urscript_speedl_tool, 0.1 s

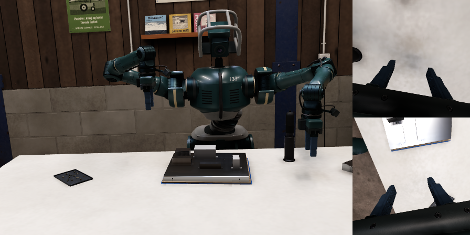R -121 262 1451, 0 100 0, -7 0 -100, 66. L 465 418 1253, 0 100 1, -12 1 -99, 66. Base. Camera 1279, -1 21 98, 100 5 0

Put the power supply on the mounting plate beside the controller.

speedl(in_tool([0.000, 0.000, 0.000, 0.00, 0.00, 0.00]), a=5) # right
rq_move(101) # right
speedl(in_tool([0.013, -0.005, 0.000, 0.00, 0.00, 0.00]), a=5) # left
rq_move(93) # left
set_base([0.000, 0.000, 0.00])
